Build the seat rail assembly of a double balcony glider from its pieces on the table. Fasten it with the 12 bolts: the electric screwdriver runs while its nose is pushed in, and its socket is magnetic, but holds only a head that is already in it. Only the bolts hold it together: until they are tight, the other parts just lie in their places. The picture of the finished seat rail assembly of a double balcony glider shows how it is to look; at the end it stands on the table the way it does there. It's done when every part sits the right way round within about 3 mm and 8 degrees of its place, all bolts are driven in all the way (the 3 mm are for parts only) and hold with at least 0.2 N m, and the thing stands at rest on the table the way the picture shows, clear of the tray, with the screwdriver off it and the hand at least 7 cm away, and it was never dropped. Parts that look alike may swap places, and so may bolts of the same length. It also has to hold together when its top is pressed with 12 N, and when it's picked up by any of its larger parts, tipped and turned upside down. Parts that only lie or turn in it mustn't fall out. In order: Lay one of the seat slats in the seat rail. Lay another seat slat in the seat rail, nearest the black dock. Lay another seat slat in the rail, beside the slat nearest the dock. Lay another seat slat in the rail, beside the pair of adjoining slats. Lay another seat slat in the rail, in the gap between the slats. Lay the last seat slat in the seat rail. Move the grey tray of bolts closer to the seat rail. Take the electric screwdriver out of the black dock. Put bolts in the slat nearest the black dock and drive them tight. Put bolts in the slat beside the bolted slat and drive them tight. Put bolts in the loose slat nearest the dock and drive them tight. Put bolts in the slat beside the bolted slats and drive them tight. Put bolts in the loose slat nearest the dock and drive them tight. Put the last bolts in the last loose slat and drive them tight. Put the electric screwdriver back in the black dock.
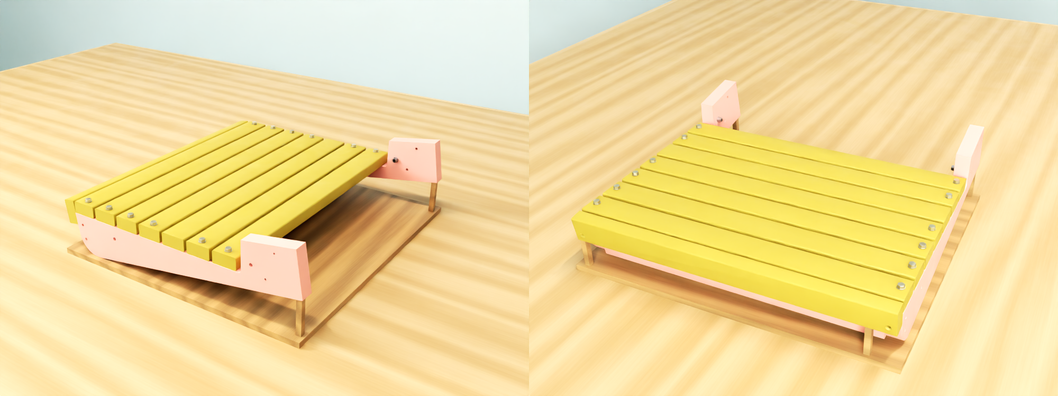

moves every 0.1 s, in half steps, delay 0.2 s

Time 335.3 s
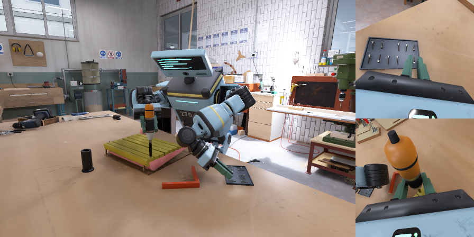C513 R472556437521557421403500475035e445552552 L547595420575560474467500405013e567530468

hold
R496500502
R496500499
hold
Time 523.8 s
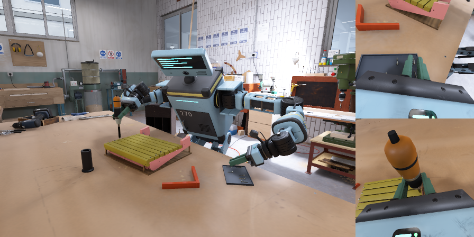C513 R422556497450557435421500561035e406554589 L553594447420550534539500592013e637544490

hold
hold
hold
hold
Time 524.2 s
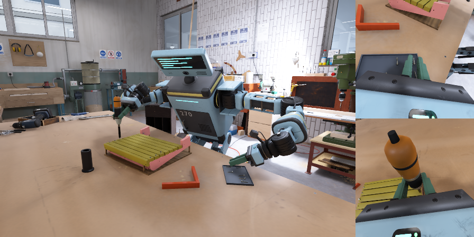C513 R422556497450556434421500561035e406554590 L553594447420550534539500592013e637544490

hold
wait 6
R500500500
R500504500
R500506500
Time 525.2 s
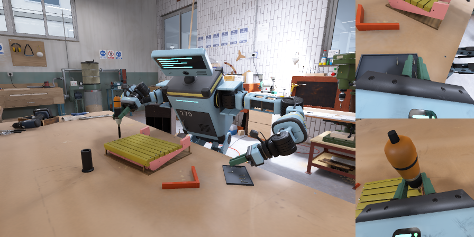C513 R422556497450556434421500561035e406554590 L553594447420550534539500592013e637544490

R500508500
R500510500
hold
hold
